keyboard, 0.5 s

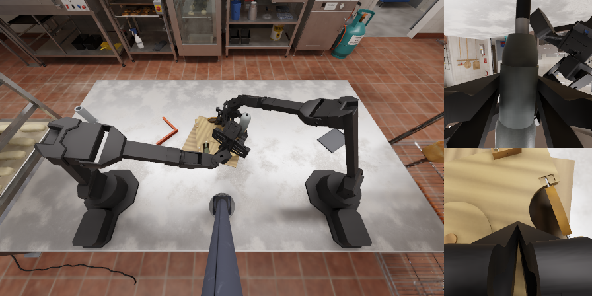R -28 602 495, -58 82 4, 7 0 100, 0. L 81 475 359, 56 22 80, -81 -9 59, 29. Head 0 60. Camera 1412, 0 87 50, 100 0 0

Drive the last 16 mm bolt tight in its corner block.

L> x10
